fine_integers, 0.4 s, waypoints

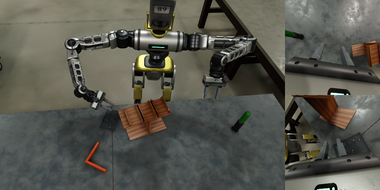R 383 -272 885, 2 77 -64, 89 -31 -34, 26. L 408 291 1063, 42 0 -91, 0 -100 0, 50. Base. Camera 1067 -77 1880, -62 0 -78, -4 100 3
38299,-27190,88455,-20054,-12040,-5901,2642,40758,29066,106329,-30668,6,-6806,4986,0,0,0

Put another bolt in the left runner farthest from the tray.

38469,-30974,79941,-17292,-15798,-8981,2642,40738,29049,106293,-30666,5,-6800,4986,-9,-6,1
